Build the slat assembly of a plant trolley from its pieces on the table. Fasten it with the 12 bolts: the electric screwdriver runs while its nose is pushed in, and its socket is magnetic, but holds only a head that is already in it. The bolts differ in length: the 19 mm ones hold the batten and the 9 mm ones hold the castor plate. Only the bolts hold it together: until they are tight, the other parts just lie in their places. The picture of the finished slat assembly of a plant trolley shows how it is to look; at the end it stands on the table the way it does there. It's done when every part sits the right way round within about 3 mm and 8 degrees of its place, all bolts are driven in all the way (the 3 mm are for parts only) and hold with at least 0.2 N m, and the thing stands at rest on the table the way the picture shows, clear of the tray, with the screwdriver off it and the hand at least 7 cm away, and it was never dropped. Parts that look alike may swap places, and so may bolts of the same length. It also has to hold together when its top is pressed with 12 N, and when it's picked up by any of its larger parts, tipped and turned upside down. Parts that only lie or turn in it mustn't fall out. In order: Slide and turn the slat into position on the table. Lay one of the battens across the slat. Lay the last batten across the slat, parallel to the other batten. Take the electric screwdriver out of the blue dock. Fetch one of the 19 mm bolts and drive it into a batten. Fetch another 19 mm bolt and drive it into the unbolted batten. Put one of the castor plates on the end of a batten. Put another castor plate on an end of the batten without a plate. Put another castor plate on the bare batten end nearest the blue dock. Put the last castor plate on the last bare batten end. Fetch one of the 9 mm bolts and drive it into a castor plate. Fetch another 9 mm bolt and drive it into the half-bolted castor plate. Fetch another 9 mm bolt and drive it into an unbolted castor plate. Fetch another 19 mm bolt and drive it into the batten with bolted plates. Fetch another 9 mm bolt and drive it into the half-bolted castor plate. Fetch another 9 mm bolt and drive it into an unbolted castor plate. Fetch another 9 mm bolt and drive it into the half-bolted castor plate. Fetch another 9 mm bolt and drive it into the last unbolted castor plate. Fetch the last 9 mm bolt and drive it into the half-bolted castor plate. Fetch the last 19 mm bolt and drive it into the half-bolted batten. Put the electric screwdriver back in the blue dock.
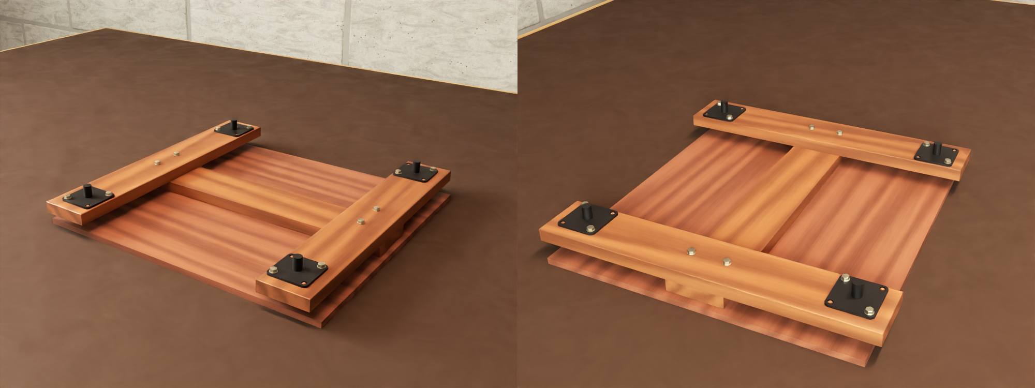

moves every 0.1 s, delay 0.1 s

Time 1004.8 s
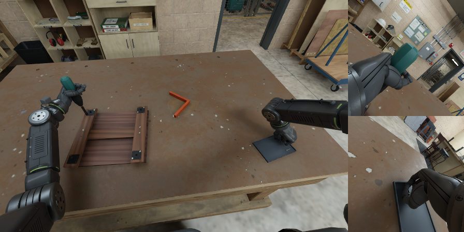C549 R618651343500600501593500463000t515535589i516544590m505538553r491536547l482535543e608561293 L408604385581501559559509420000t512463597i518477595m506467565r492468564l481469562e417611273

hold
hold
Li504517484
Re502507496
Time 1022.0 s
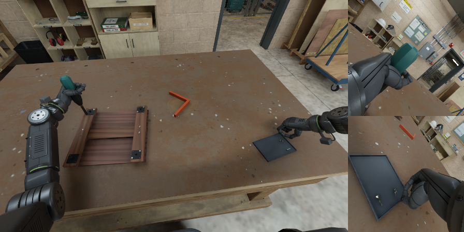C549 R619644345499600500428499569000t515533590i516542592m506536559r492535552l482534547e622561270 L408604386581501559559509420000t511463597i518477595m506467565r492468564l481469562e417611273

hold
hold
Li504518483
hold
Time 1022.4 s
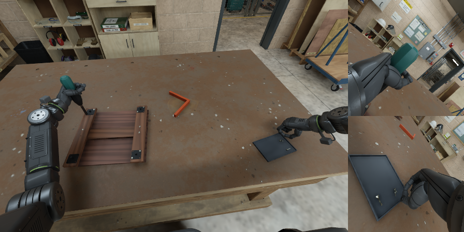C549 R619644345499600500428499569000t515533590i516542592m506536559r492535552l482534547e622561270 L408604386581501559559509420000t512463597i518477595m506467565r492468564l481469562e417611273

hold
hold
hold
hold
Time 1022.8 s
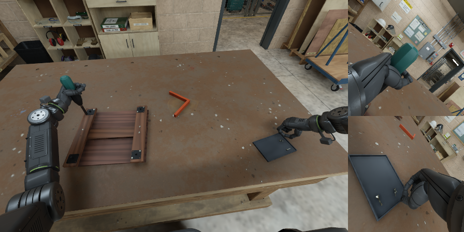C549 R619644345499600500428499569000t515533590i516542592m506536559r492535552l482534547e622561270 L408604386581501559559509420000t512463597i518477595m506467565r492468564l481469562e417611273

hold
hold
hold
Lt510481492i503517484
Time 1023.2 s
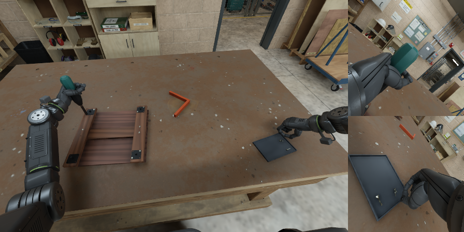C549 R619644345499600500428499569000t515533590i516542592m506536559r492535552l482534547e622561270 L408604386581501559559509420000t512463597i518477594m506467565r492468564l481469562e417611273

hold
hold
hold
Lt511481491
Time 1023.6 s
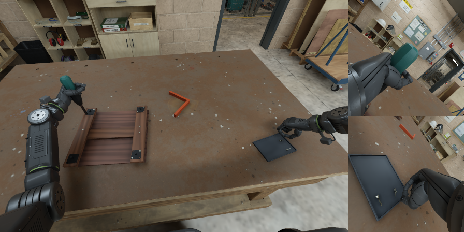C549 R619644345499600500428499569000t515533590i516542592m506536559r492535552l482534547e622561270 L408604386581501559559509420000t511463597i518477594m506467565r492468564l481469562e417611273

hold
hold
Li504517484
R499504499m500501499
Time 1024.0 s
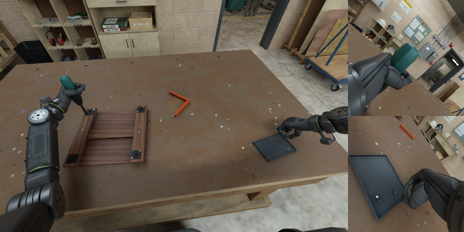C549 R619644345499600500428499569000t515533590i516542592m506536559r492535552l482534547e622561270 L408604386581501559559509420000t512462597i518477594m506467565r492468564l481469562e417611273

R499510500t500503499l500500499
R499514499
R499515498
R497511496
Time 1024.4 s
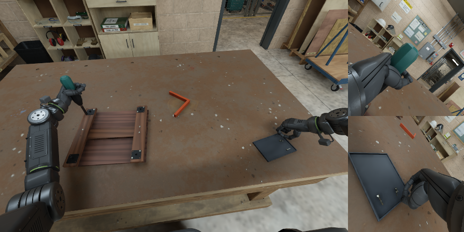C549 R619647345499600500428499569000t514534590i516542592m506537558r492535551l482534546e622562271 L408604386581501559559509420000t512462597i518477594m506467565r492468564l481469562e417611273

R494507494
R492503492 Li503517485
R491500491r500500499
R490499491
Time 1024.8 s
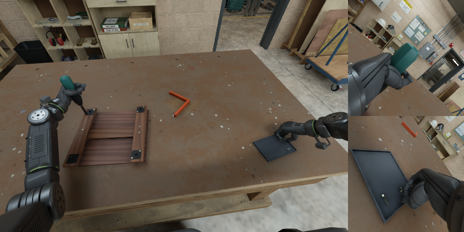C549 R618650344499600500428499569000t514534590i516542592m506537558r492535551l482534546e622563271 L408604386581501559559509420000t512462597i518477595m506467565r492468564l481469562e417611273

R491499491 Lt510482492i504519482
R491499491
R491499491
R490498491
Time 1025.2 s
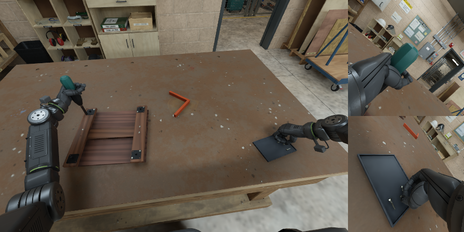C549 R615650341499600500428499569000t514534590i516542592m506537558r492535551l482534546e623562268 L408604386581501559559509420000t511462597i518476595m506467565r492468564l481469562e417611273

R490499491
R490499491
R490499491 Li504518483
R492497493
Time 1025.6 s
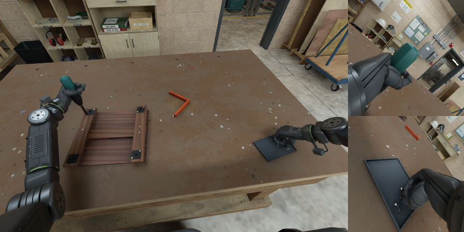C549 R613650338499600500428499569000t514534590i516542592m506537558r492535551l482534546e624561266 L408604386581501559559509420000t511462597i518477595m506467565r492468564l481469562e417611273

R494494495
R498490499
R502486503
R509487511
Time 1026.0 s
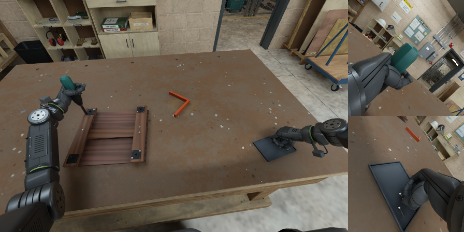C549 R611648337499600500428499569000t514534590i516542592m506537558r492535551l482534546e625560263 L408604386581501559559509420000t511462597i518477595m506467565r492468564l481469562e417611273

R517489520
R520492523
R519493521
R513495514
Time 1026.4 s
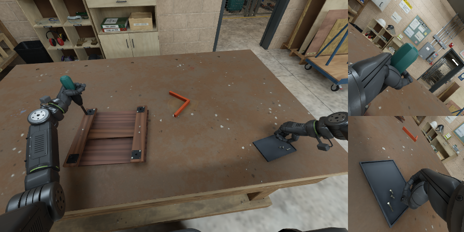C549 R615645341499600500428499569000t514534590i516542592m506537558r492535551l482534546e624560266 L408604386581501559559509420000t511463597i518477594m506467565r492468564l481469562e417611273

Li503517484
R502498503500500499500
R500499501
hold
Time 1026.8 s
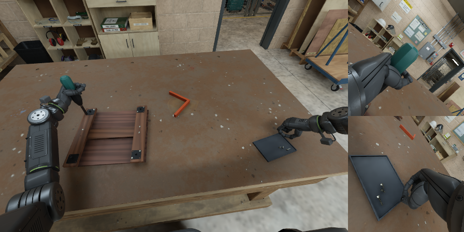C549 R619644345499600500428499569000t514534590i516542592m506537558r492535551l482534546e623561270 L408604386581501559559509420000t511462597i518477594m506467565r492468564l481469562e417611273

hold
hold
hold
Li504517484
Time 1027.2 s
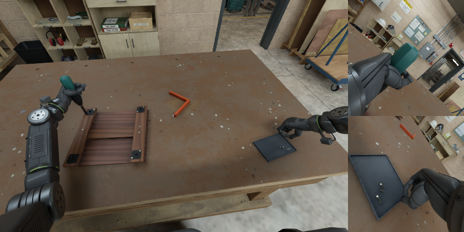C549 R619644345500600500428500569000t514534590i516542592m506537558r492535551l482534546e622561270 L408604386581501559559509420000t511462597i518477594m506467565r492468564l481469562e417611273

hold
hold
hold
hold
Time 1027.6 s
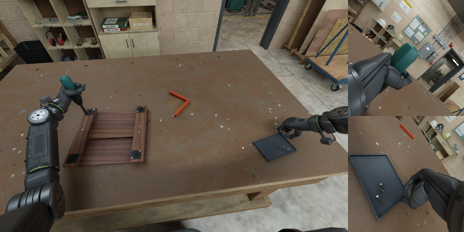C549 R619644345500600500428500569000t514534590i516542592m506537558r492535551l482534546e622561270 L408604386581501559559509420000t511463597i518477594m506467565r492468564l481469562e417611273

hold
hold
hold
Li503517485
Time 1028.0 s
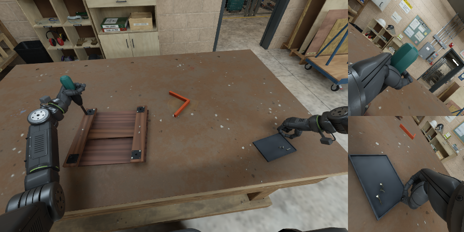C549 R619644345500600500428500569000t514534590i516542592m506537558r492535551l482534546e622561270 L408604386581501559559509420000t511463597i518477594m506467565r492468564l481469562e417611273

hold
hold
Li504519482
hold
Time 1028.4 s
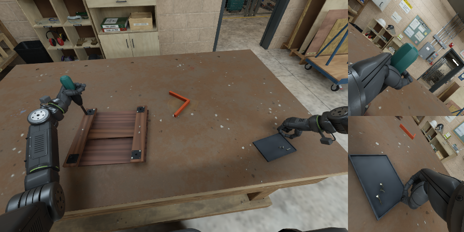C549 R619644345500600500428500569000t514534590i516542592m506537558r492535551l482534546e622561270 L408604386581501559559509420000t511462597i518476596m506467565r492468564l481469562e417611273

hold
hold
hold
hold
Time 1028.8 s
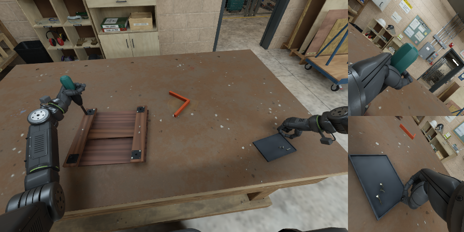C549 R619644345500600500428500569000t514534590i516542592m506537558r492535551l482534546e622561270 L408604386581501559559509420000t511462597i518477595m506467565r492468564l481469562e417611273

Li504518483
hold
hold
hold
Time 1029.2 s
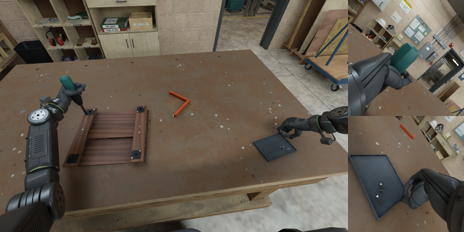C549 R619644345500600500428500569000t514534590i516542592m506537558r492535551l482534546e622561270 L408604386581501559559509420000t511462597i518477595m506467565r492468564l481469562e417611273

hold
hold
hold
hold
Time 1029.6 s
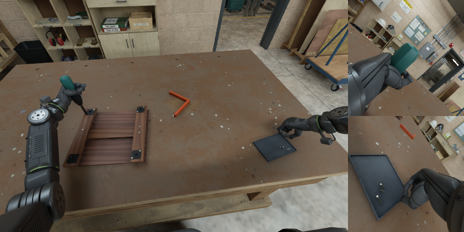C549 R619644345500600500428500569000t514534590i516542592m506537558r492535551l482534546e622561270 L408604386581501559559509420000t511462597i518477595m506467565r492468564l481469562e417611273

hold
Li504517484
hold
hold
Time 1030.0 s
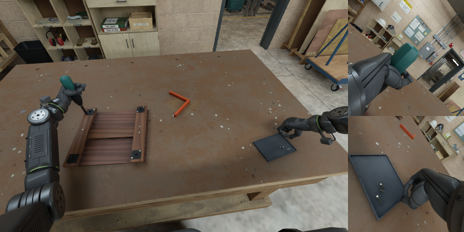C549 R619644345500600500428500569000t514534590i516542592m506537558r492535551l482534546e622561270 L408604386581501559559509420000t511463597i518477594m506467565r492468564l481469562e417611273

hold
hold
hold
hold
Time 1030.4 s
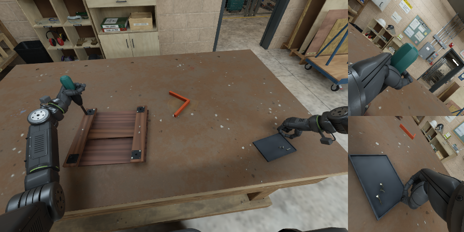C549 R619644345500600500428500569000t514534590i516542592m506537558r492535551l482534546e622561270 L408604386581501559559509420000t511463597i518477594m506467565r492468564l481469562e417611273

R498500497500502500500t500501499i500499499r500500501l500500501
R496500494500505500500t500498500i499503500m500499502r500500502l501499502
R494501490500509500500t500496500i499507500m499499504r500500503l501499503 Li503517485
R491502485500513500500t500495500i499507500m499500502
